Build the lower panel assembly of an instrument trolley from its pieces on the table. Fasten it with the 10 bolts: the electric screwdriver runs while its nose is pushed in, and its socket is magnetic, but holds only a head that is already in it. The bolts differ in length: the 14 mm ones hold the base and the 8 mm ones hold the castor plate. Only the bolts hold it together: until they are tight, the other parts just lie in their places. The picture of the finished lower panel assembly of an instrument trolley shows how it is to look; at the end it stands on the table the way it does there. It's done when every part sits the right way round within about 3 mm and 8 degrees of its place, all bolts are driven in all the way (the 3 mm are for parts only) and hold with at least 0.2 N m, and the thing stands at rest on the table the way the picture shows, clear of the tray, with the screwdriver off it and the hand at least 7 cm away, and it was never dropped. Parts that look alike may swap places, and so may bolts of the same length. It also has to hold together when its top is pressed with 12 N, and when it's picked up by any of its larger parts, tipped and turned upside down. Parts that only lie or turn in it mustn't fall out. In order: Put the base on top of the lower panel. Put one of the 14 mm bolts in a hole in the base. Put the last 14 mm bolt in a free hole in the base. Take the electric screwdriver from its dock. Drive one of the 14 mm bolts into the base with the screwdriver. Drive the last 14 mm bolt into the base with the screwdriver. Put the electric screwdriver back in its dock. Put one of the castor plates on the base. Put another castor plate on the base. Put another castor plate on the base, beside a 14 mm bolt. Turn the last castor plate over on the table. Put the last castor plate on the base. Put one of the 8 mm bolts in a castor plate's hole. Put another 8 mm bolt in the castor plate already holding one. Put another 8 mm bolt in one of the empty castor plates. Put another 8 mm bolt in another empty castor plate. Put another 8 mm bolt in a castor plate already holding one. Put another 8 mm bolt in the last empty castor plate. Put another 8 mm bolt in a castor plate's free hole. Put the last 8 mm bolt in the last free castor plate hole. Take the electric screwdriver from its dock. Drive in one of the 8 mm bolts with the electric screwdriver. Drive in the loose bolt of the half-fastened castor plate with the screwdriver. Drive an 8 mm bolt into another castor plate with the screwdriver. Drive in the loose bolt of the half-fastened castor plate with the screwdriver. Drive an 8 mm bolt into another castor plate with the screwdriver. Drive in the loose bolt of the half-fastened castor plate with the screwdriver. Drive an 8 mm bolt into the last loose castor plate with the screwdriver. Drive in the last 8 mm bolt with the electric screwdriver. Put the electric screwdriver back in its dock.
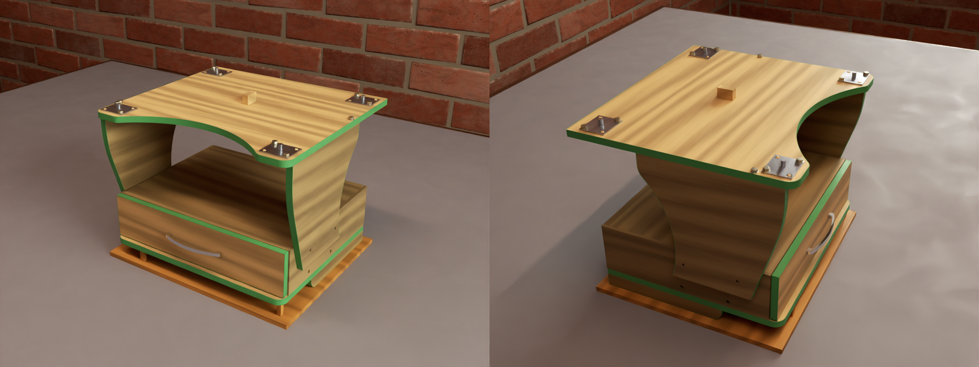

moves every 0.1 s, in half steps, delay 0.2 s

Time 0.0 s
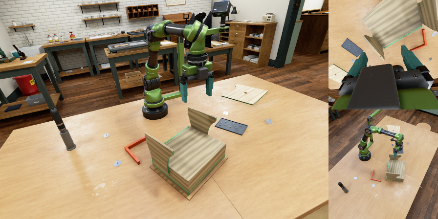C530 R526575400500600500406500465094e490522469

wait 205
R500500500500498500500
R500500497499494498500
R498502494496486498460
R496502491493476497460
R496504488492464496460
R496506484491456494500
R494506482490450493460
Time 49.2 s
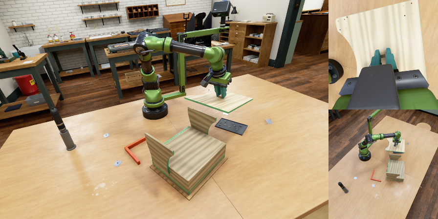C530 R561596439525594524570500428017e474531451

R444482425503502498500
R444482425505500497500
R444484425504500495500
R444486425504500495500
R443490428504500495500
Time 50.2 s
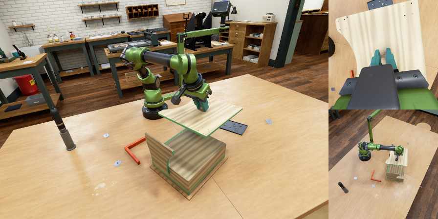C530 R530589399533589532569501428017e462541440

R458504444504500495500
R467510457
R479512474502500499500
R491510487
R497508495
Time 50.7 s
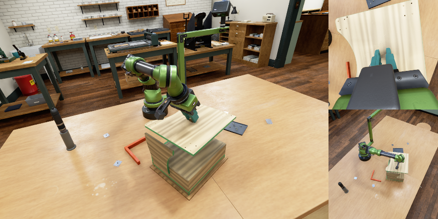C530 R520590386536587535569500428017e463549434

R499506498
hold
hold
hold
hold
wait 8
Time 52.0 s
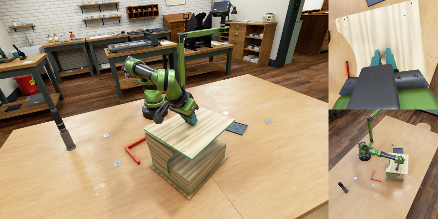C530 R519592385536587535569500428017e463549434

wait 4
R500500500
R500502500
R499504498
R499506498
R499508498
R500508500
R500506500
R500504500
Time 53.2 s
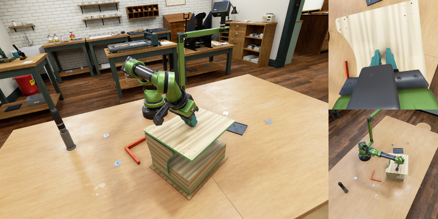C530 R519594385536587535569500428017e462550433

R499502498
R500502500e493506497
R500502500
hold
hold
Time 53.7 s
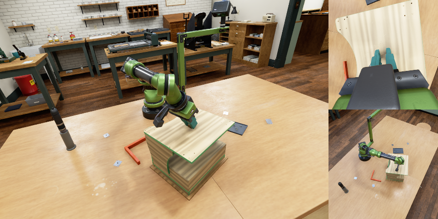C530 R519595385536587535569500428017e461551433

R500500500
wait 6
R500500500500502500514
hold
hold
hold
hold
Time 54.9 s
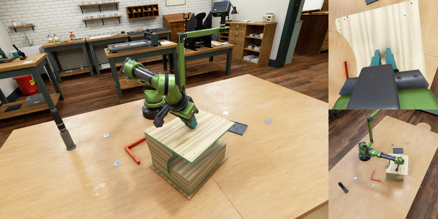C530 R519595385536587534569500427023e461551433

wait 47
R500498500
R500496500
R500490500
R501482502500500500481
R507476507500504500500
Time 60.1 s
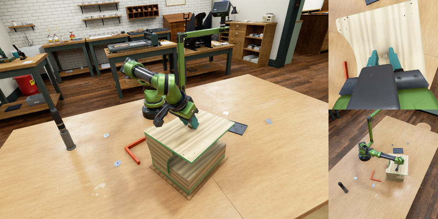C530 R519594385536587535569500427031e462551433

R517472517500508500500
R531472532500516503500
R545476546498524504500
R558484560497530502500
R562492566497534502500
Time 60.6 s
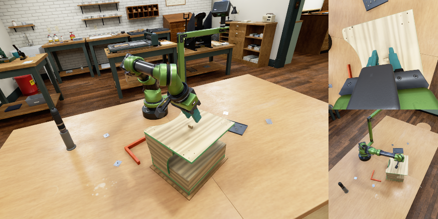C530 R524588390538587531562501421031e460544439

R565502569498534504500
R565510569498534504500e503460545
R563518568498536504500
R561524567501536504500
R559530566501536504500
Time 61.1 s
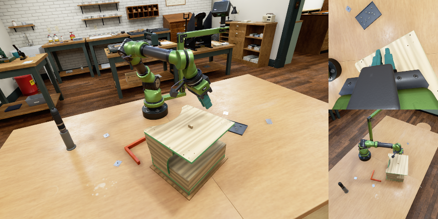C530 R541588408542590516535500406012e460531452

R561536565498536504500
R560540563498536504500
R559542561501534504500
R559544561501534504500
R556546561501536504500
